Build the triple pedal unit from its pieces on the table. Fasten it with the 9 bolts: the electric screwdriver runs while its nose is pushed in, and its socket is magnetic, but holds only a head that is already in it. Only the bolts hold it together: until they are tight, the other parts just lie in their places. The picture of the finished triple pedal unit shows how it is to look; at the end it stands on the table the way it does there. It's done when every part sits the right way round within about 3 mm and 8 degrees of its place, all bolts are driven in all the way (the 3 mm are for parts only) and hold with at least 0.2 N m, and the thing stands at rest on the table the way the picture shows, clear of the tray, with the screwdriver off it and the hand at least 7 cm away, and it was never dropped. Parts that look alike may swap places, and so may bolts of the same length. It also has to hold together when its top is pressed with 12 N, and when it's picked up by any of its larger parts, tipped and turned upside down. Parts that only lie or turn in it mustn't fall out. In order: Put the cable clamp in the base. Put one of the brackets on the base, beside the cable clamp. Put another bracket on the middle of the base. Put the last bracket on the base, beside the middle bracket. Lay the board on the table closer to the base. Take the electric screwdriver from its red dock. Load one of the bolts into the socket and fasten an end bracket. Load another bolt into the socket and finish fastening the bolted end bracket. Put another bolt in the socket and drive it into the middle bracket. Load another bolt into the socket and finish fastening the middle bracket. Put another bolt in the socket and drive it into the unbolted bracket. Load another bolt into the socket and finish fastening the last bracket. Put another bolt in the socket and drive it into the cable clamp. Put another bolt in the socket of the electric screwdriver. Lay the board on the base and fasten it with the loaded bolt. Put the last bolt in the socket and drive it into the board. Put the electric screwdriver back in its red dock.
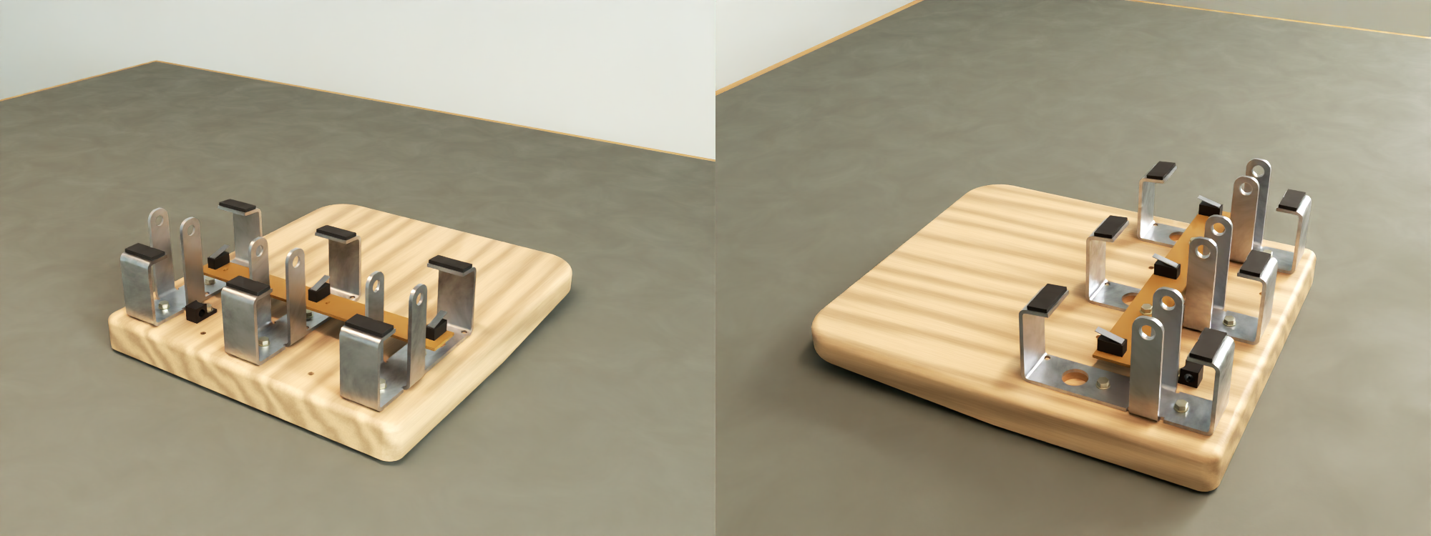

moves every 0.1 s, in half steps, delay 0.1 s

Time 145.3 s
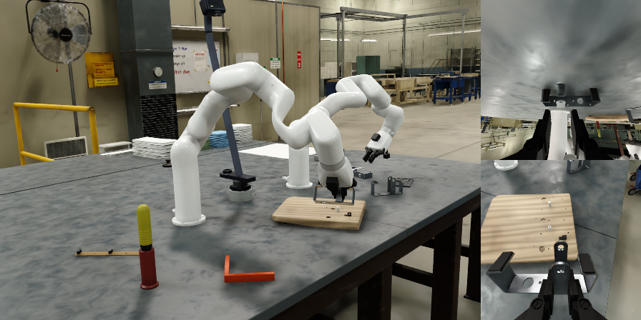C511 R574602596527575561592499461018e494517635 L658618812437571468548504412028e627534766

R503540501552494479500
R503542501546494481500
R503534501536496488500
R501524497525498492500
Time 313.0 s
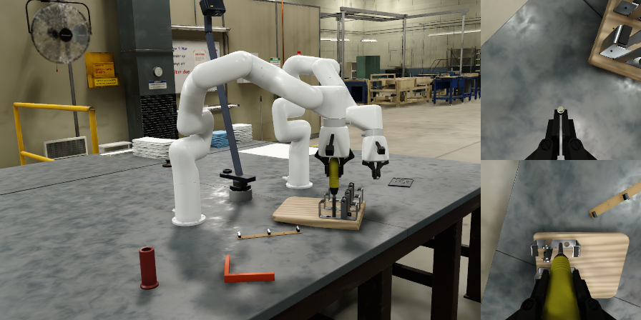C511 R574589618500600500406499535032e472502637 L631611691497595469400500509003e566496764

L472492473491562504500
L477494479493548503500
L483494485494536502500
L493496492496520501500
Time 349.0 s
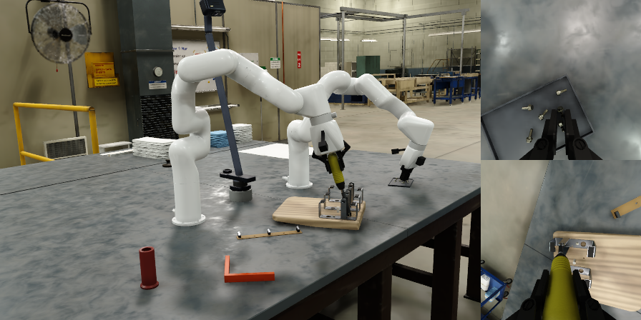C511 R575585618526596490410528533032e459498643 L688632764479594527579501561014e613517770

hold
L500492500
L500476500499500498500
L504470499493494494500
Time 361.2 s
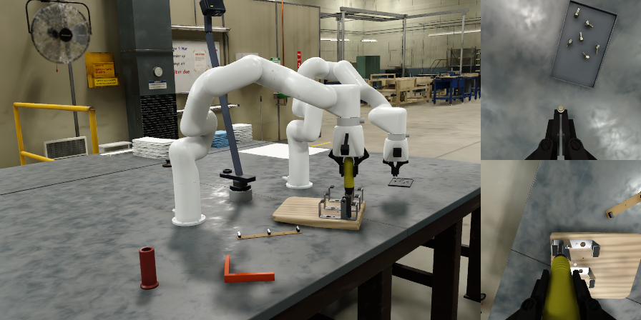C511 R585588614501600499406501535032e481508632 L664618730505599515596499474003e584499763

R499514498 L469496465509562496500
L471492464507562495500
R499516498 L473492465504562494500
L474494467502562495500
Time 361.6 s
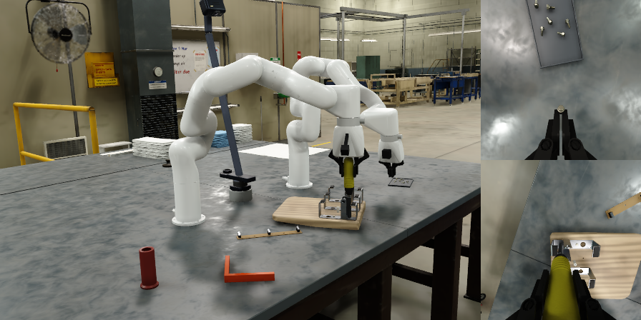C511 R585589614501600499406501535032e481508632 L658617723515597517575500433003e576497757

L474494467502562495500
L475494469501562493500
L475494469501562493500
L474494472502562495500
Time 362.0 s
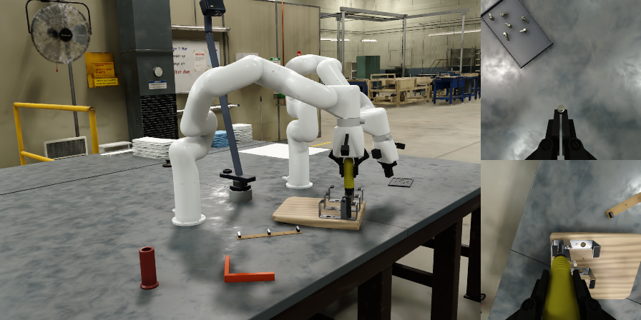C511 R585589614501600499406501535032e481508632 L653615715526596509537499407003e565496752

L475492469500564496500
L474496472500562496500
L475496471499562496500
L475496471499564496500
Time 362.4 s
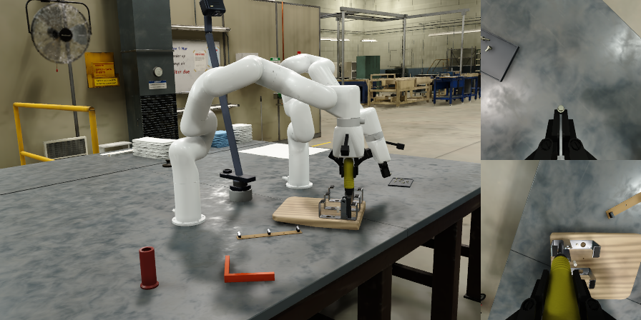C511 R585589614501600499406501535032e481508632 L647614709531595497493499400003e557496753

L476494473499564496500
L474496472499562496500
L475496471499562496500
L476496473497562499500
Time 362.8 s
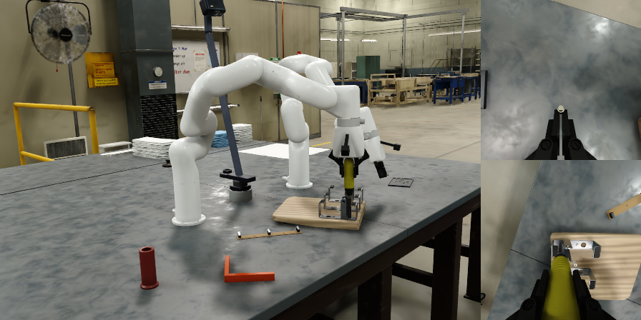C511 R585589614501600499406502534032e481508632 L642613703529594482449500414003e556496758

L476496473497564499500
L477494470497564499500
L475494471499562498500
L476494473497562499500
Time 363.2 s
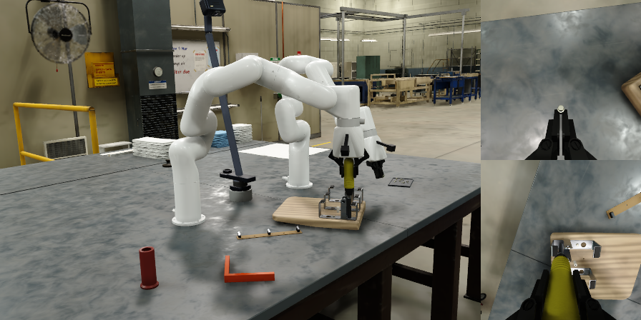C511 R585589614502600499406502535032e481508632 L637612697519593470416500446003e559496762

L474496474498564501500
L474496474498564501500
L475496475500564500500
L476494477500564500500
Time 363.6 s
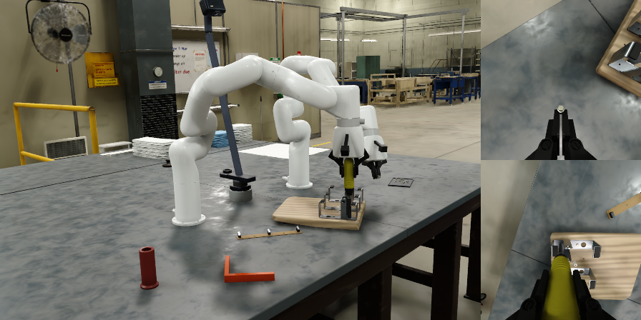C511 R585589614502600499406502535032e481508632 L632611692505593463401500488003e561496764

L478492477498562501500
L477494479498562501500
L479498480500558500500
L483496483500548500500
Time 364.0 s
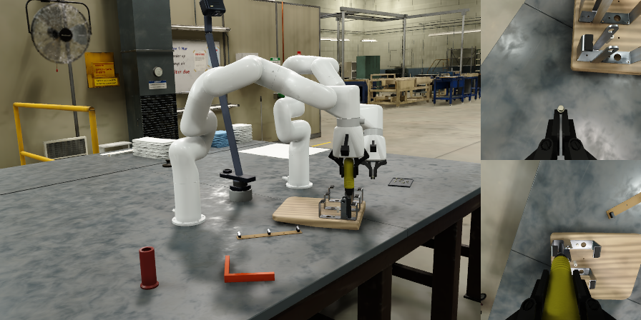C511 R585589614502600499406502535032e481508632 L627610687488592464406501534003e564496761

L487498488501534502500
L493498492501520502500
L497500497501510502500
hold
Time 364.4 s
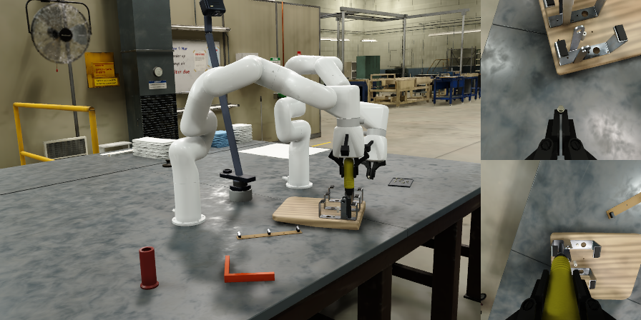C511 R585589614502600499406502535032e481508632 L624609684479593468418501557003e567496758

L502500499
hold
hold
hold
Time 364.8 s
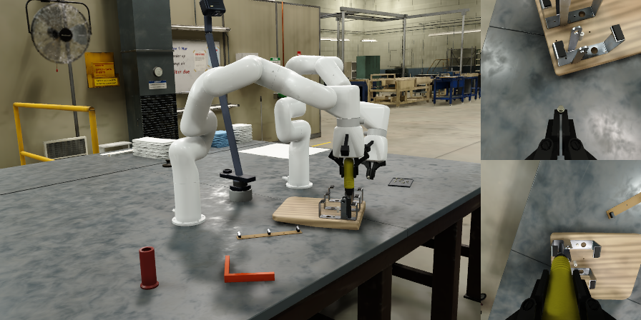C511 R585589614502600499406502535032e481508632 L624609684478592469419500559003e568496758

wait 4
R497510499
R497504499
R497496499
R497490499
R497482499
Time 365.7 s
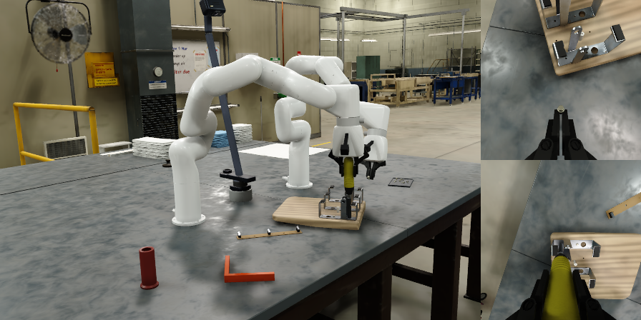C511 R585588614502600499406502535032e480507633 L624609684478592469419500559003e568496758

R497468499
R497454499
R497456503
R497460503
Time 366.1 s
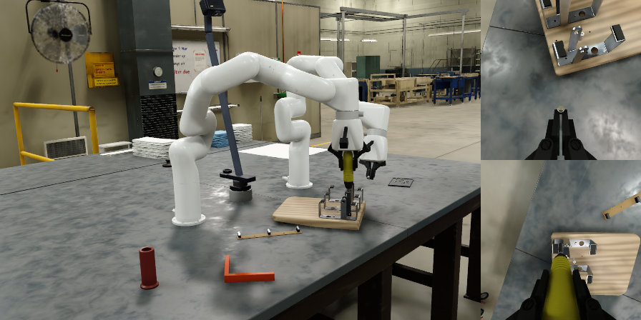C511 R585583613502600498406503535032e479506633 L624609684478592469419500559003e568496758

R499464503
R499478503
hold
R500494500
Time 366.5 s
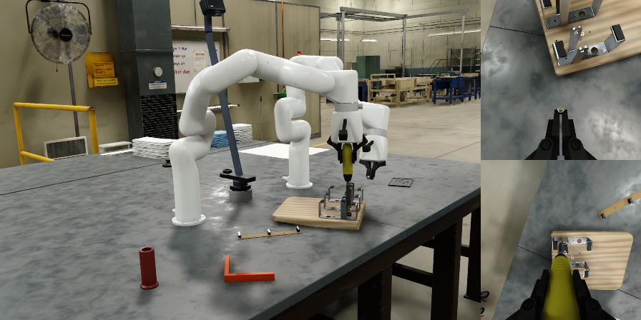C511 R584577614502600499406502535032e478506634 L624609684478592469419500559003e568496758

hold
hold
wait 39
R500492500
R499474503
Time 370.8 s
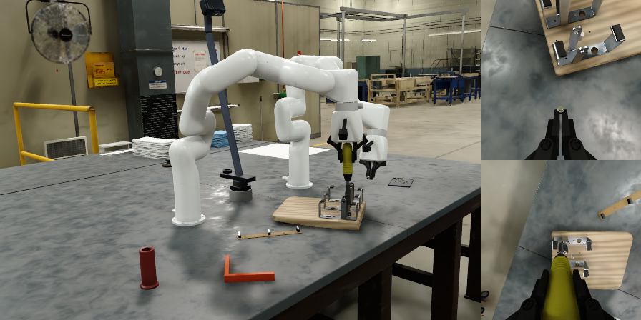C511 R584576614502600499406502535032e478506634 L624609684478592469419500559003e568496758

R500456511503502497500
R504450533511508489500
R509466559519514484500
R515488585526518479500
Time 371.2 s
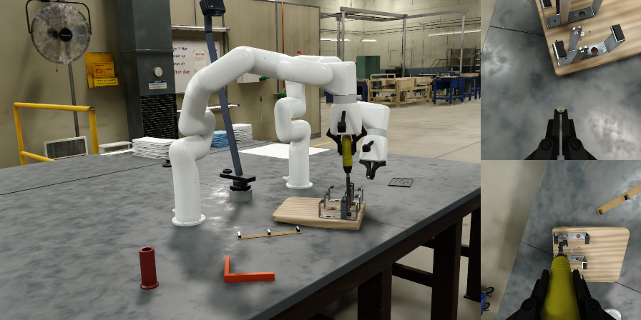C511 R584569617506600502407504537032e476504635 L624609684478592469419500559003e568496758

R519504602530520473500
R520514610533522470500
R520514610532524466500
R520510610531524464500
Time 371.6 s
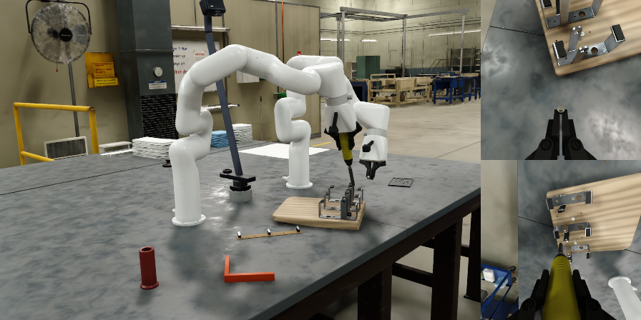C511 R588569637525595520415511552032e467500640 L624609684477592469419500559003e568496758

R520510604527524465500
R520516587520522470500
R519522570514516477500
R520524544507508486500
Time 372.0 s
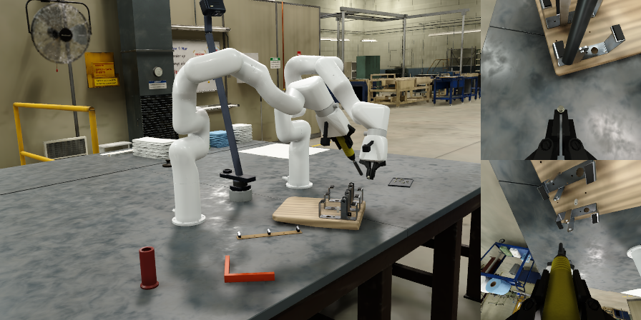C511 R592572659550580532429518568032e461498645 L624609684477592469419500559003e568496758

R519522520504504494500
R511514506
R503500503
hold
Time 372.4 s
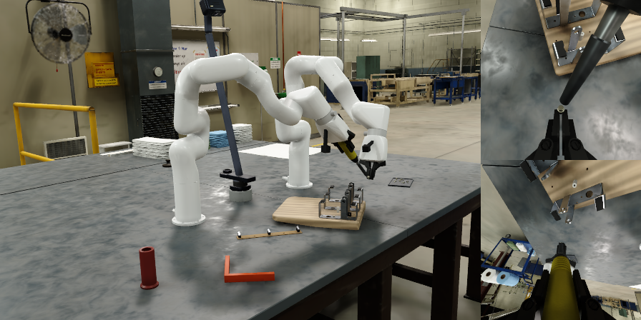C511 R596576664556576533433519571032e464499645 L624609684478592469419500559003e568496758

hold
hold
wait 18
L497498499
L494496496498500501500
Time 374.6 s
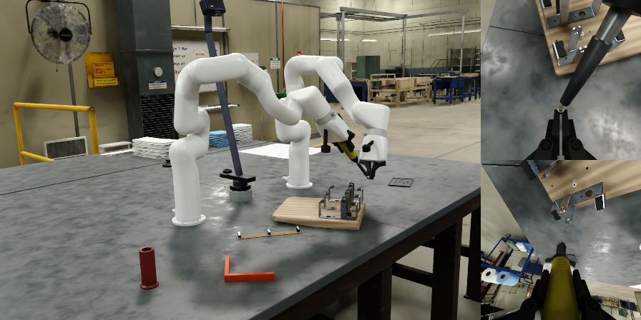C511 R595576665556576533433519571032e464499645 L624609684478592469419500559003e568496758

L493492494
L493490494
L496490495
L497494497
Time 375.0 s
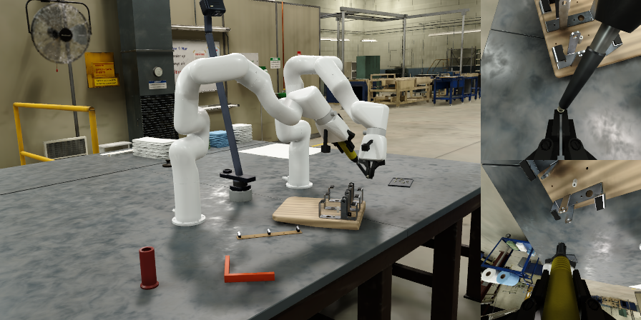C511 R595576665556576533433519571032e464499645 L623608683477592468419500559003e567496759

L497498499
L497498497
L496498500
L496498500
